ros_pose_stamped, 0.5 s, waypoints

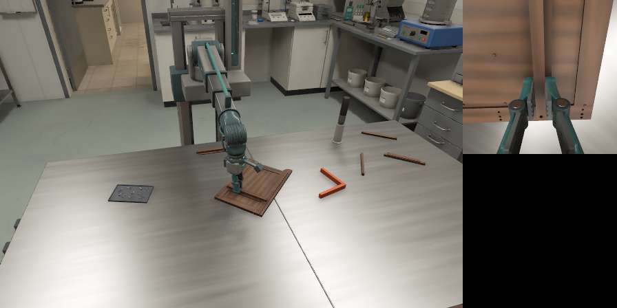R 745 -8 29, 5 5 -100, 73 -69 0, 11. Base. Camera 1616 -252 773, -81 20 -55, 24 97 0
pose: {position: {x: 0.7446, y: -0.0085, z: 0.0288}, orientation: {x: -0.918, y: -0.395, z: -0.031, w: 0.013}}
gripper: {position: 0.0111}
base: {forward: 0.0000, left: 0.0000, turn_left: 0.000}

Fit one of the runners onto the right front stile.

pose: {position: {x: 0.7421, y: -0.0106, z: 0.0259}, orientation: {x: -0.918, y: -0.395, z: -0.029, w: 0.012}}
gripper: {position: 0.0000}
